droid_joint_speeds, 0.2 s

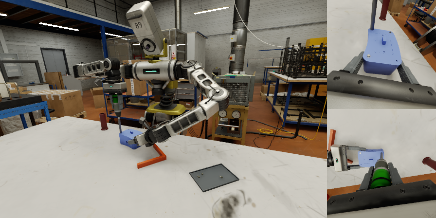R joints 93 29 -84 114 -85 96 -97, 365 -63 211, 1 0 -100, 3 -100 0, 35. L joints 59 43 -93 91 -39 51 -100, 355 36 40, -30 -85 -42, -94 33 1, 81. Torso joints 377. Base. Camera 934 491 406, -86 -44 -28, -44 90 -5

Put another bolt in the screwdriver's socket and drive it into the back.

[0.00, 0.00, 0.00, 0.01, -0.01, -0.01, 0.01, 0.78, 0.00, 0.00, 0.00, 0.00, 0.00, 0.00, 0.00, 0.35, 0.000, 0.000, 0.000, 0.00]
